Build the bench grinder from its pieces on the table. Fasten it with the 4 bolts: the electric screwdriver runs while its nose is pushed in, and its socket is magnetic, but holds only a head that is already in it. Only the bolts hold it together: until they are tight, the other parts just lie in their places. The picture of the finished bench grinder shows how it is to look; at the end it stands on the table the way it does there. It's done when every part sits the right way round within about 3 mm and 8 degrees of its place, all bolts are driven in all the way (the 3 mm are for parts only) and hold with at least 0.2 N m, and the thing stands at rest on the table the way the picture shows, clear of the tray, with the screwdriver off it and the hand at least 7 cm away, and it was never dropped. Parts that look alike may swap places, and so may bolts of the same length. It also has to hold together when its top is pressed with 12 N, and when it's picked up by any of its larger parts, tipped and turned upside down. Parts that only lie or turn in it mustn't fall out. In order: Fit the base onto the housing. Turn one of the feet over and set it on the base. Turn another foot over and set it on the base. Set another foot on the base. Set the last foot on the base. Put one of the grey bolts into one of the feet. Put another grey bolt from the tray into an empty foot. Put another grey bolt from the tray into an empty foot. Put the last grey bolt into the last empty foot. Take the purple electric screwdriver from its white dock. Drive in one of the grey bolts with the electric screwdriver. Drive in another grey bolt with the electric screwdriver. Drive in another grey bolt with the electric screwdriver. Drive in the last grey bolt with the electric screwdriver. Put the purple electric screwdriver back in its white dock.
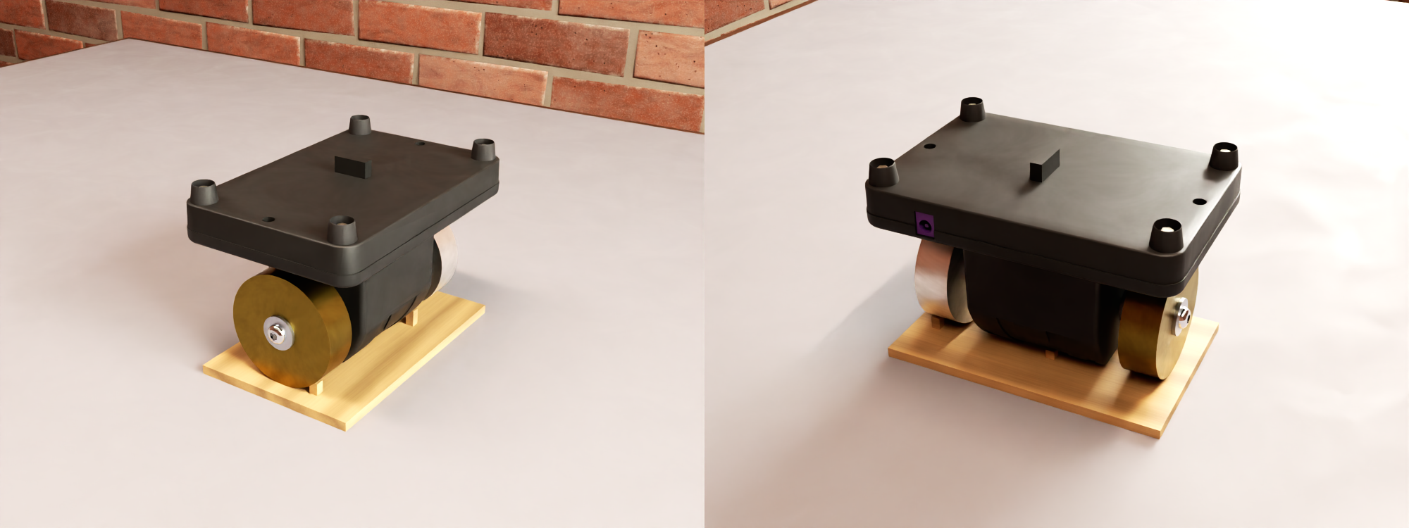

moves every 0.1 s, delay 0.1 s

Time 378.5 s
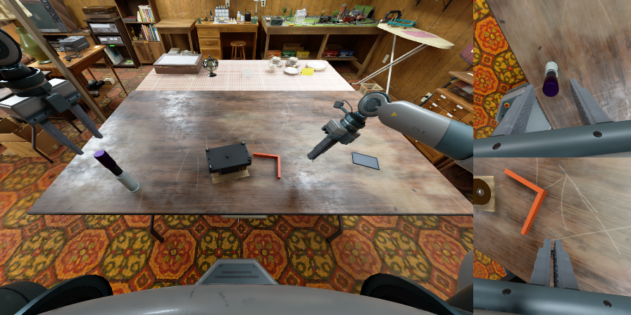C551 R572631354457590498587541528006e650574286 L384593335500600500526500596062e337544266 E500550

R455488494516471510500e493506510
R455488493517471510500
R454487493518471510500
R454487493519472510500
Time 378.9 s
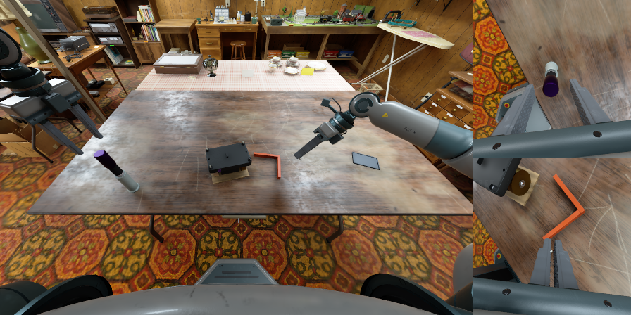C551 R557627352448585499565541564006e647576289 L384593335500600500526500596062e337544266 E500550

R455487493520473510500
R455487494521473510500
R455487495521474510500
R456488496521475510500
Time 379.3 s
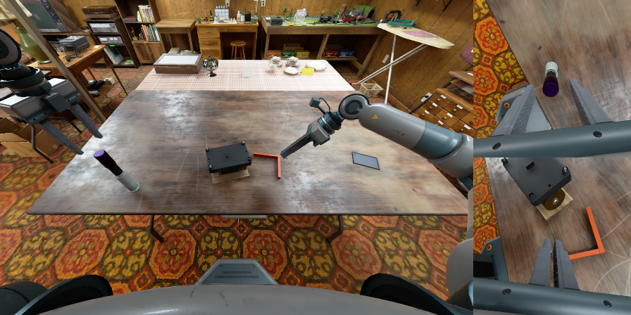C551 R541623350439579499535528589006e644580293 L384593335500600500526500596062e338544266 E500550

R460489496520477509500
R465491496518481507500
R473492496514486506500
R481494497510490504500
